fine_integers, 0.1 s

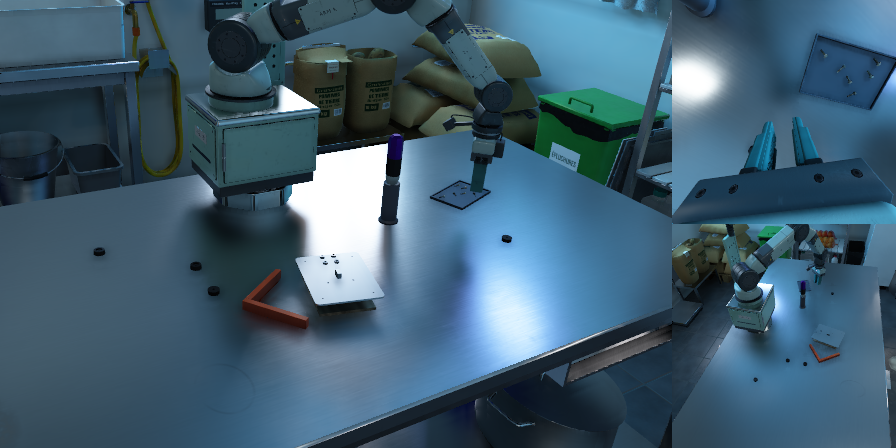R 336 430 91, 0 0 -100, -71 71 0, 26. Camera 1450 -645 749, -75 47 -46, 50 86 6
33582,42984,9122,11969,-29000,17,2559

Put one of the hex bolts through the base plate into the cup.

30495,45757,9311,9676,-29849,2,2559
